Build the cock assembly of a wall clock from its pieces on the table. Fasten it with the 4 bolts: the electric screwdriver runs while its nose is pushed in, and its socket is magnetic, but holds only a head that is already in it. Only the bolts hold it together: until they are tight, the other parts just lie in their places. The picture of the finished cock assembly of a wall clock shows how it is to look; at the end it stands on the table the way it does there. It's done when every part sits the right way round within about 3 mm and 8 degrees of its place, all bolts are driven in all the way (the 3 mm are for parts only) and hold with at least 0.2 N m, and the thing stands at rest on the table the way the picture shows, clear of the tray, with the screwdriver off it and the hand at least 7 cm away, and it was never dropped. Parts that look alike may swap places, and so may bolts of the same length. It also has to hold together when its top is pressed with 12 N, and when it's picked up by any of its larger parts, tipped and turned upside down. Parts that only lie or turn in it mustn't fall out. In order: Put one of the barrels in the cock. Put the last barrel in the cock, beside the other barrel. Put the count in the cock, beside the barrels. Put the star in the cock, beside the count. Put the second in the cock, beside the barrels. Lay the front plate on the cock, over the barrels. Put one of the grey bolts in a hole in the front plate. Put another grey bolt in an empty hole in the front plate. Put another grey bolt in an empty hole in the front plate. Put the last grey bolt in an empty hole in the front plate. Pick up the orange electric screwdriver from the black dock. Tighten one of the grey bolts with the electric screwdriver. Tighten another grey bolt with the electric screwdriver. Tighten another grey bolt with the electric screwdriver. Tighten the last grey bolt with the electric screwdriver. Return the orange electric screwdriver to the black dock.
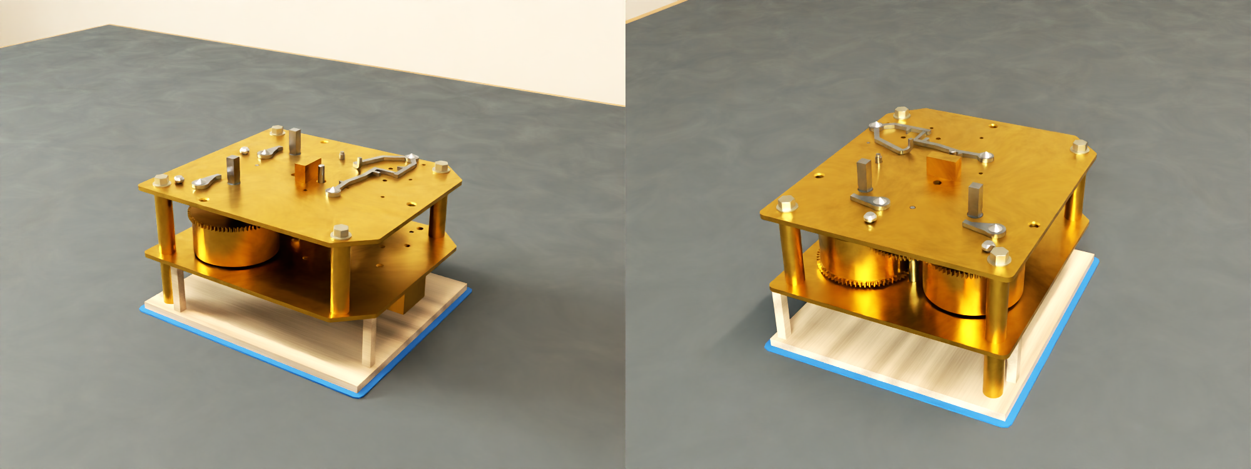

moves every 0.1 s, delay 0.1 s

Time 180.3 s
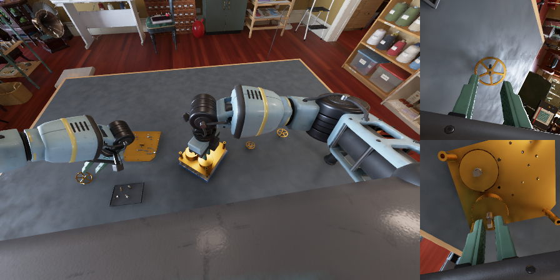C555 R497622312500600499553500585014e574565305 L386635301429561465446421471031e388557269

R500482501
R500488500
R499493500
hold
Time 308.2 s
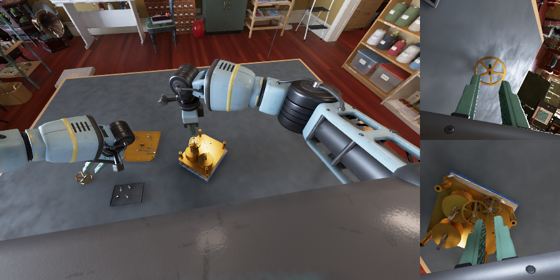C555 R484617336501600497488503599013e554558307 L386636301429561465447421470027e388557269

L486512493
L486512493499499500500
L489509494
L493506497500500500500
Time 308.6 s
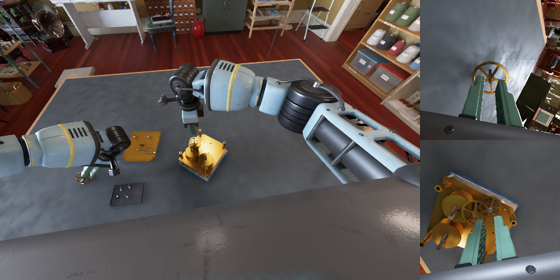C555 R484617336501600497488503599013e554558307 L380640299429561464447421471017e387559267

L496504498500501500503
L498502499500500500500
L499500500500500500495
hold
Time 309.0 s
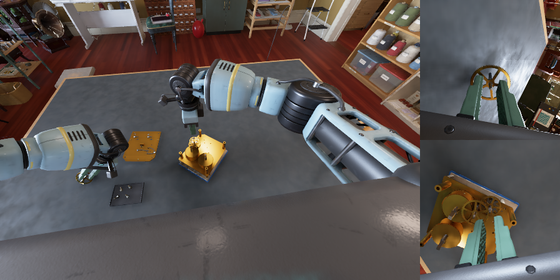C555 R484617336501600497488503599013e554558307 L378642298429561464447420471020e386560266

L500500500
L500500500500500500485
hold
hold
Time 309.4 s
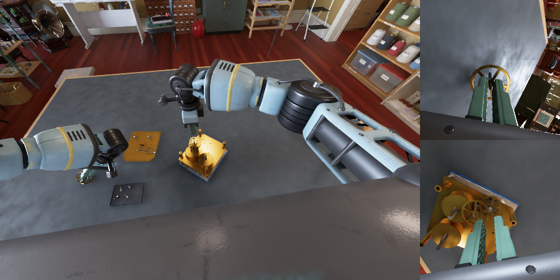C555 R484617336501600497488503599013e554558307 L378642298429561464447420471004e386560266

hold
hold
L500498500
L500494500
L499488500
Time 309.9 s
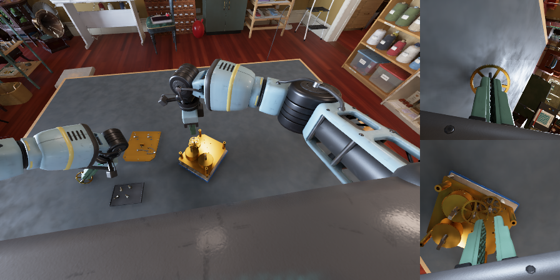C555 R484617336501600497488503599013e554558307 L378642298429561464447421471003e386560266

L499483500
L500485500
L500490500
L500495500
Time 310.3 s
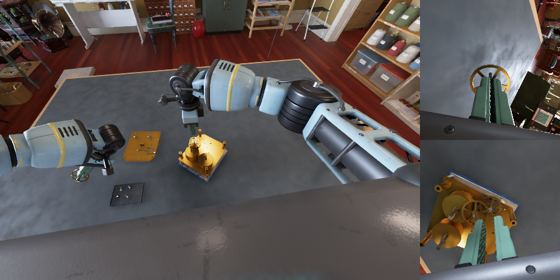C555 R484617336501600497488503599013e554558307 L378636298429561464447421471003e384556265

hold
hold
hold
hold
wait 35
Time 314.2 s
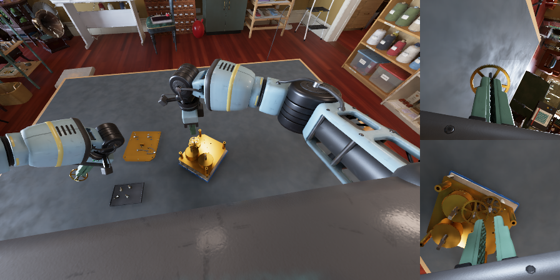C555 R484617336501600497488503599013e554558307 L378634298429561464447421471003e383556265

hold
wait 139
R504499500 L504499501501500499500
R510499500 L510498501501500497500
R520498501 L521495502501501495500
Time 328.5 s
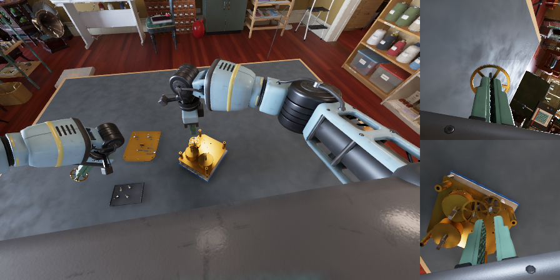C555 R485617336501600497488503599013e555558307 L379634298429561465446421470003e383555265

R531497501 L531493504501502492500
R540496501 L541490506502503490500
R545495501 L548488507503503488500
R547495502500500500500 L551487508503503487500
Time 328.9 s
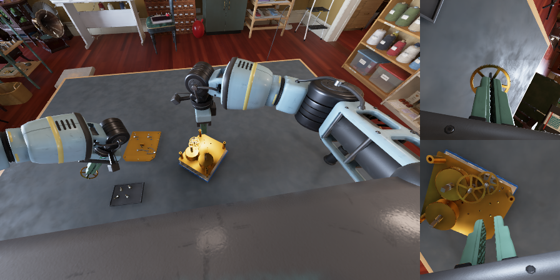C555 R497616336501600497488503599013e567558307 L391632300436569468437428470003e384554266

R547495503 L550486509503503487500
R548495503500500500500 L550486508503503488500e511492510
R547495502 L550487506503503488500
R547495502500500500500 L551487505503503487500
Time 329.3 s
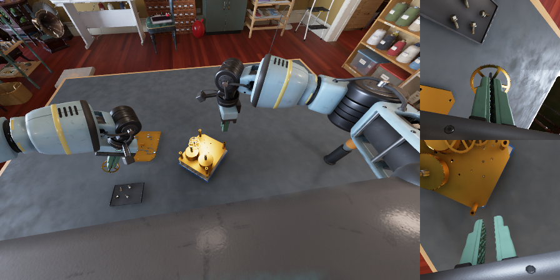C555 R517614337501600498488502599013e586556305 L413626303448582474424443471003e388551270

R547497502 L551488505503504487500
R548497502e538492484 L550488505504504488500
R548497502501500500500 L550488504504504488500
R549496503 L549488505504504488500
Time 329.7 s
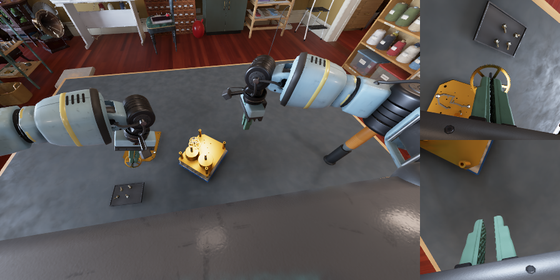C555 R538612338501600498488502599013e603554299 L435620306463591481413459473003e393550274

R549496502 L549488506504504488500
R548497502 L549489507504504488500e517497510
R548496502 L550488506505504488500
R548496502 L550486506505504488500
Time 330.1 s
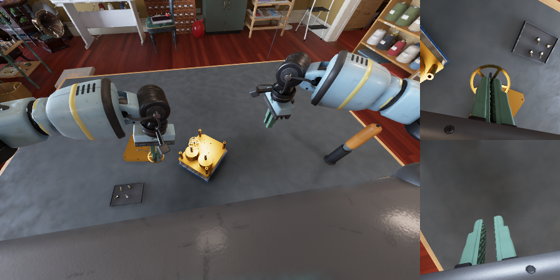C555 R559611339500600499488501599013e618551290 L456615308479597489406477476003e400549279

R548497502 L550486505505504488500
R543497503501500500500 L547491506505504489500
R538497503 L543498506505504490500
R528498501 L532507505503503492500
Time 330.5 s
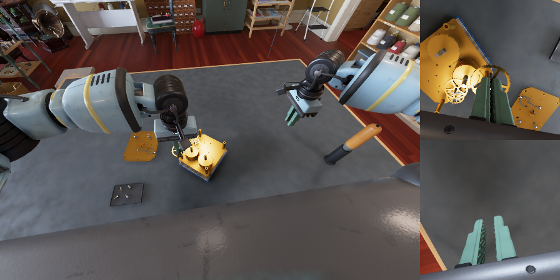C555 R579609340500600500488500599013e627550280 L478610311495600497402495481003e409549283

R518498500 L520512503502501495500
R509499500 L508513501502500497500
L501510501
L499505501
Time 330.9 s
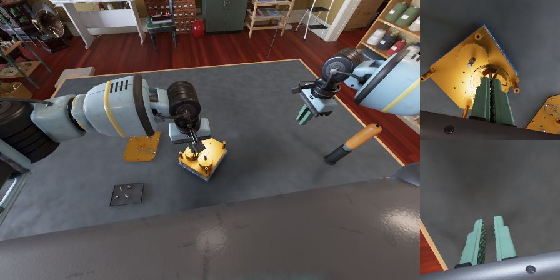C555 R588608341500600500488500599013e631549276 L487614312504600501401504484003e413553284

hold
hold
hold
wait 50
L500502500
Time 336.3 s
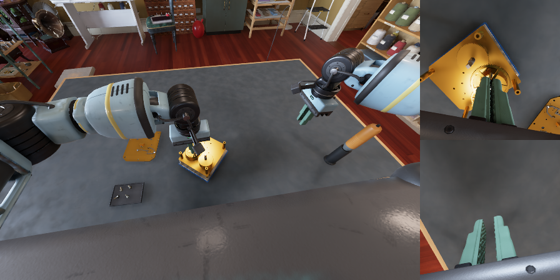C555 R588608341500600500488500599013e631549276 L487615312504600501401504483003e413554284

L500505500
L500511500499501500500
L500518500
L500521501499500501500
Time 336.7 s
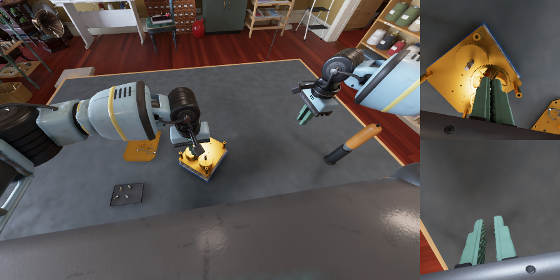C555 R588608341500600500488500599013e631549277 L487618312504600500401504484003e413555284

L500519502500500501500
L502515503
L503510504
L503505504
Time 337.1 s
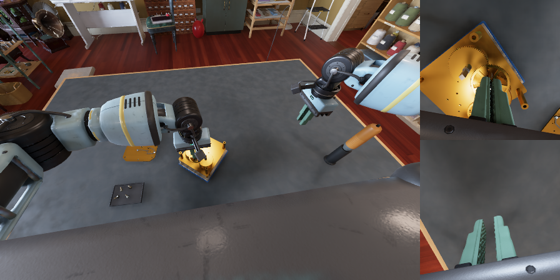C555 R588608341500600500488500599013e631549276 L488626313503600500401503484003e415559284

L502502503
L501501502
hold
hold
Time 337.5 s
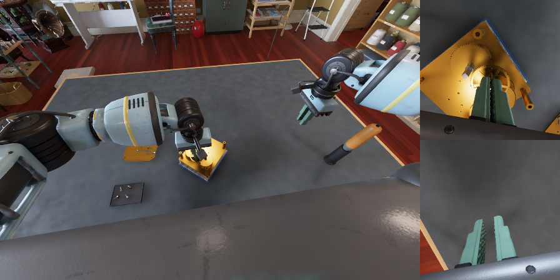C555 R588608341500600500488500599013e631549276 L488627314503600500401503484003e417560284

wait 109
L501501501501500500500
hold
hold
hold
hold
hold
hold
hold
hold
hold
L500499501
hold
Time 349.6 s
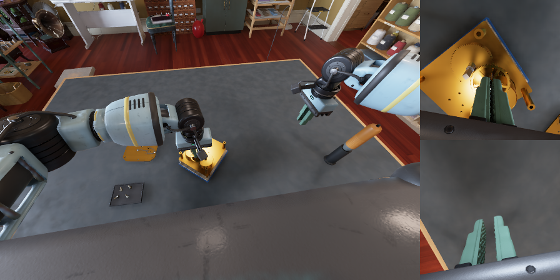C555 R588608341500600500488500599013e631549276 L489627315503600501401503484003e417560284

hold
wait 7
L500501499
hold
hold
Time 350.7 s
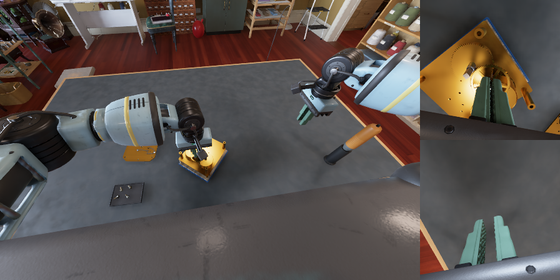C555 R588608341500600500488500599013e631549276 L489627315503600501401503484003e417560284

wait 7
L500503501
L500505501
hold
hold
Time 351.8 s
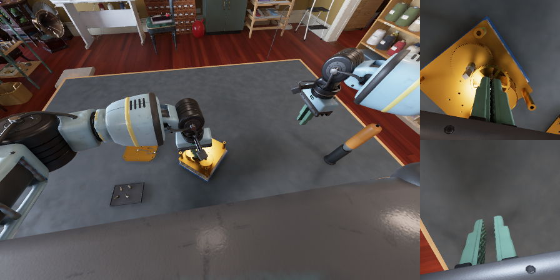C555 R588608341500600500488500599013e631549277 L489628315503600501401503484003e417560284

R500500501
L500504500
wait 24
L500501500
L500499500
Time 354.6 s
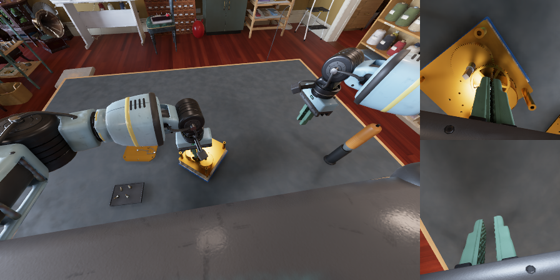C555 R588608341500600500488500599013e631549277 L489628315503600501401503484003e417560284

hold
hold
hold
hold
hold
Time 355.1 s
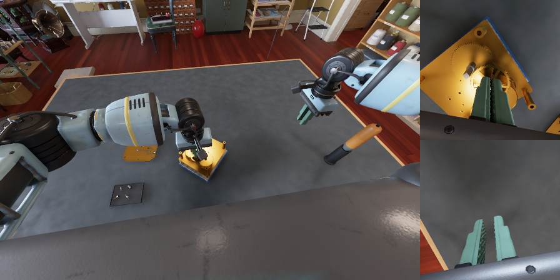C555 R588608341500600500488500599013e631549277 L489627315503600501401503484003e417560284

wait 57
L500499500
hold
hold
hold
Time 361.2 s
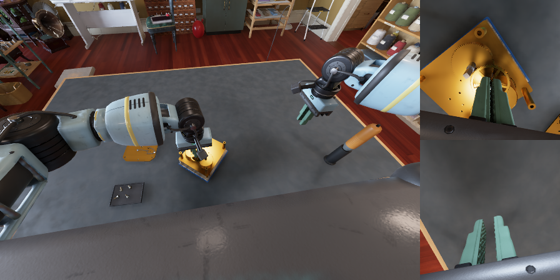C555 R588608341500600500488500599013e631549277 L489627315503600501401503484003e417560284

hold
hold
hold
hold
hold
hold
L500500499
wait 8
L500501500
L499504500
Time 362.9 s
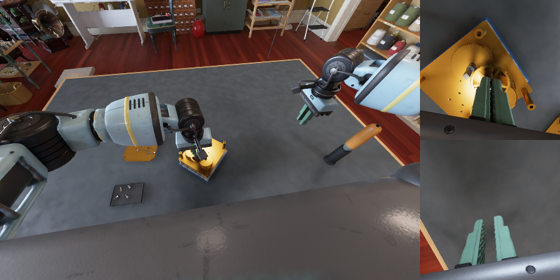C555 R588608341500600500488500599013e631549277 L489627315503600501401503484003e417560284

L499505500
hold
hold
L499504500500500500500
hold
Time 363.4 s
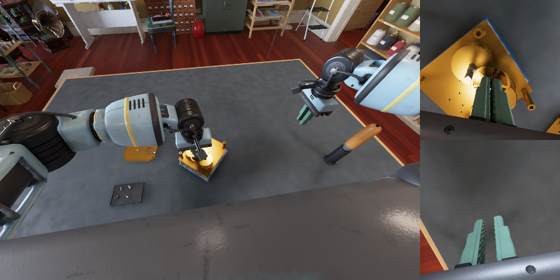C555 R588608341500600500488500599013e631549277 L489628315503600501401504484003e417560284

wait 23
L500502500
L500500500
L500499500
hold
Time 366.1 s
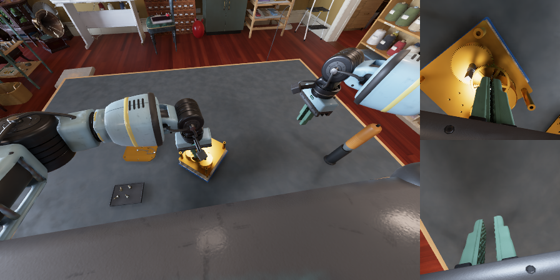C555 R588608341500600500488500599013e631549277 L489627315503600501401504484003e417560284

hold
hold
hold
hold
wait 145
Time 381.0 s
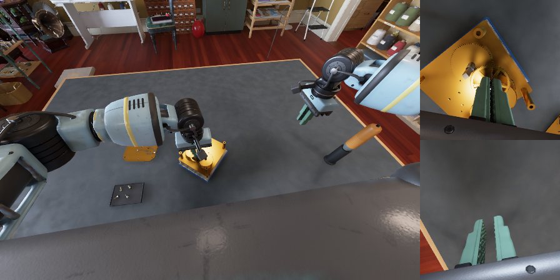C555 R588608341500600500488500599013e631549277 L489627315503600501401504484003e417560284

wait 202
L500500500500497500500
L500499500501490500500
L500499500501487500500
hold
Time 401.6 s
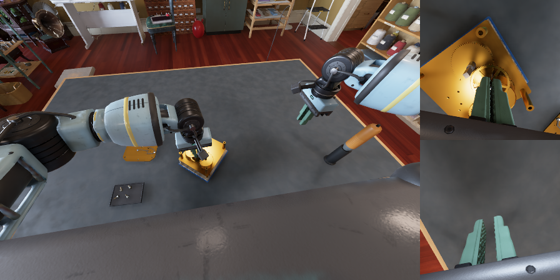C555 R588608341500600500488500599013e631549277 L489627315503600502403504478003e417560284

hold
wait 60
L501500500
hold
hold
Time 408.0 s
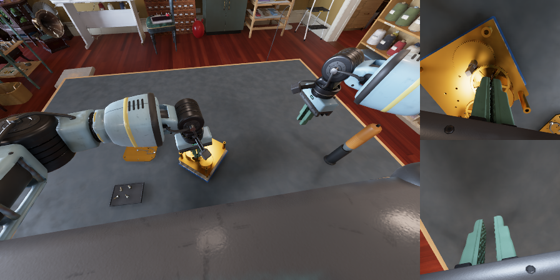C555 R588608341500600500488500599013e631549277 L489627315503600503404504472003e417560284

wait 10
L500500499
hold
hold
hold
hold
hold
hold
hold
hold
L500500501
hold
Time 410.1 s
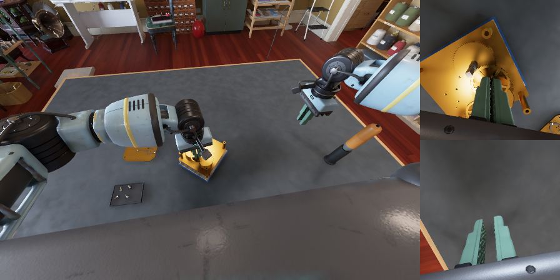C555 R588608341500600500488500599013e631549277 L489627314503600503404504472003e417560284

hold
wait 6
L500501500
L500503500
L500505500
